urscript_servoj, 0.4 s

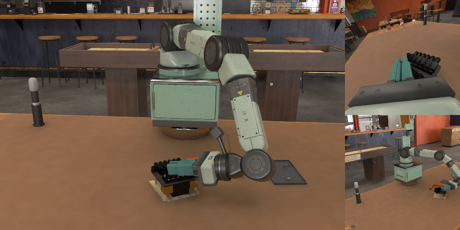R joints -26 87 -6 56 -46 100 -31, 487 -2 86, -26 -94 -20, -96 27 -1, 6. Camera 1282 79 502, -94 -10 -32, -10 99 0
servoj([-0.4596, 1.5141, -0.1016, 0.9702, -0.8005, 1.7500, -0.5409])
rq_move(238)

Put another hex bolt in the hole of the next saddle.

servoj([-0.4593, 1.5065, -0.1003, 0.9898, -0.7991, 1.7375, -0.5322])
rq_move(255)
